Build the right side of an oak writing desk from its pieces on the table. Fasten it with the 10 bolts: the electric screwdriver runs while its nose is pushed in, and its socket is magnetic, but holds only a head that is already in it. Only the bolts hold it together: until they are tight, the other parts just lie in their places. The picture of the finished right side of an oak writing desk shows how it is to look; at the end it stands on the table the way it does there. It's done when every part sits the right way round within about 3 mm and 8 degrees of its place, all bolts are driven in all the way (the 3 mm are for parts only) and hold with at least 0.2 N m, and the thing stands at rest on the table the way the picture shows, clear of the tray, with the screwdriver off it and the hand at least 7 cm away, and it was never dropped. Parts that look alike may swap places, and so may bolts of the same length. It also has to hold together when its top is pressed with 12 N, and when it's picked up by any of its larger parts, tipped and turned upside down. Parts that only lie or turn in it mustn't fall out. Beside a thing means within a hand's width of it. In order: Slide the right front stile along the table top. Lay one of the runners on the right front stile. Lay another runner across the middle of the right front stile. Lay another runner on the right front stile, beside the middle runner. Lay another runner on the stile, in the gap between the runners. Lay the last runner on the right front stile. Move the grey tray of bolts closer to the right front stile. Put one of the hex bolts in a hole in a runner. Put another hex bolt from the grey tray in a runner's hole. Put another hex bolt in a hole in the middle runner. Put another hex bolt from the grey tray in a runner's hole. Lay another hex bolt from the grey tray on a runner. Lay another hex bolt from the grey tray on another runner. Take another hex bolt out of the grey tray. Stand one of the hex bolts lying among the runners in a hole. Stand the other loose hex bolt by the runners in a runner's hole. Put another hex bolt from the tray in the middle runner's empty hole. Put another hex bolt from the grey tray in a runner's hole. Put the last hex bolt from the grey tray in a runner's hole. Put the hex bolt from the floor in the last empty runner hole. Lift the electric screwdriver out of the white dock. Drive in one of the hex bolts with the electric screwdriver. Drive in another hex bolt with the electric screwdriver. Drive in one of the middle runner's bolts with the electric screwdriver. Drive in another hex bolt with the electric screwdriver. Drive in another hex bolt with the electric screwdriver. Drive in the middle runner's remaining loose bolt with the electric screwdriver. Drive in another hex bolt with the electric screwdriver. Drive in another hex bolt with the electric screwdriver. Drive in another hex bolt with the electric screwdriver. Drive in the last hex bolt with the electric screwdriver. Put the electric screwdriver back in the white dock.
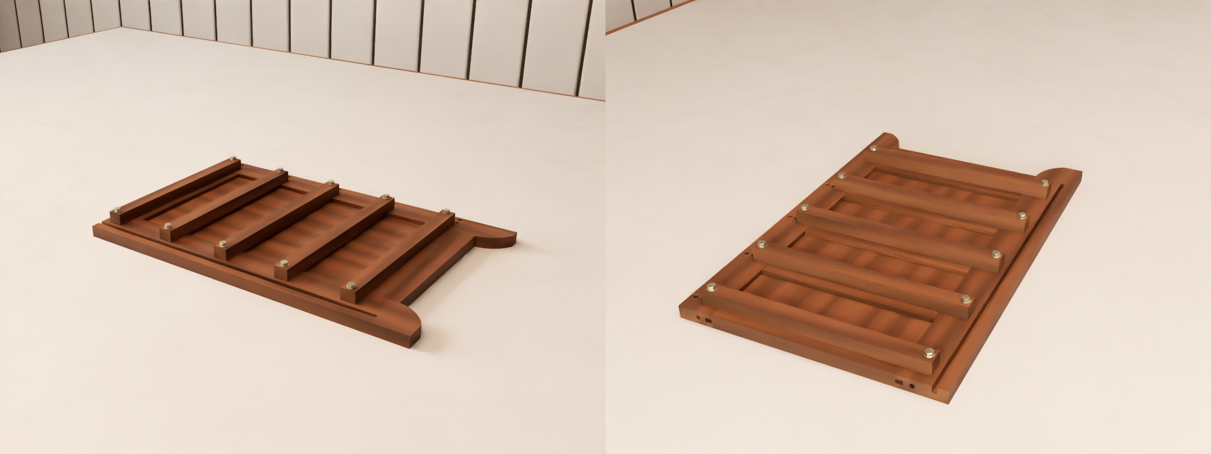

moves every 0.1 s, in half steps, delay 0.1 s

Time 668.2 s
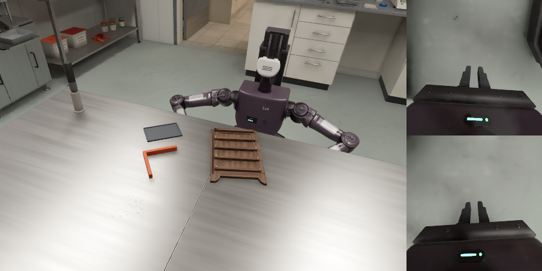C537 R488814577499600500434499575016e465732645 L638819527500600499507501600016e702729556

hold
R500502500
hold
hold
L500500500500500500540
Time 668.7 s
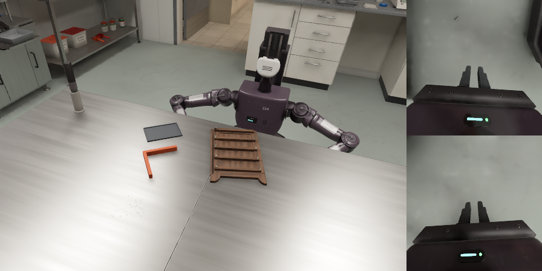C537 R488814577499600501434499575016e465732644 L638819527500600500507500600016e702729556

L496504498500500500540
L491510495500500500540
L481522488500500500540
L474532479500500500540
